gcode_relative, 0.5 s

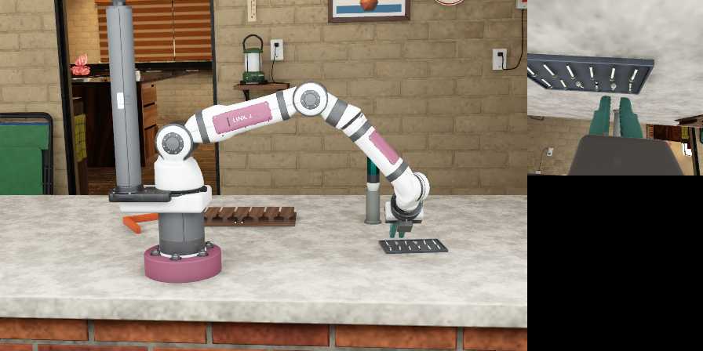R 186 -483 40, 79 5 -62, -6 100 1, 10. Camera -1460 -347 487, 98 11 -18, 11 -99 -2

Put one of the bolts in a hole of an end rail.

G91 G1 X0.0 Y-0.6 Z-3.9 A-0.6 B-0.5 C-0.1 S10.3
